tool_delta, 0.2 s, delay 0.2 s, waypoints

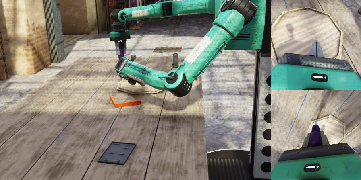R -103 399 1959, 0 100 0, 81 0 59, 33. L 13 553 1813, 46 65 61, 80 0 -60, 2. Base. Camera 589, -2 31 95, 100 5 0

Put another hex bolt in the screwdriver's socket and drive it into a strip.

R500501505500500500490 L492499509501500500499 B499501500
